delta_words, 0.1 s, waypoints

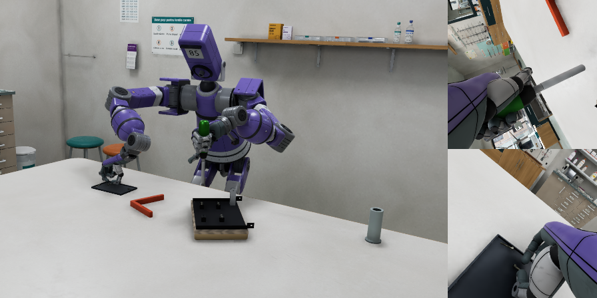R -425 556 1680, -9 99 5, -91 -11 40, 4, tips 17 33 106, 18 60 108, 6 43 74, -10 40 66. L -48 331 1334, 4 34 -94, 99 -11 0, 0, tips 66 -95 79, 21 -31 72, 5 -28 60, -10 -25 54. Base. Camera 1324, 1 23 97, 100 -4 0

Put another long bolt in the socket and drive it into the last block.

R down 11 near 1 tipaway 0 close 1t501499501i500500499m500500500r500500500 L right 0 tipaway 0t499500501i500499495m500496498r499496496 B500500500
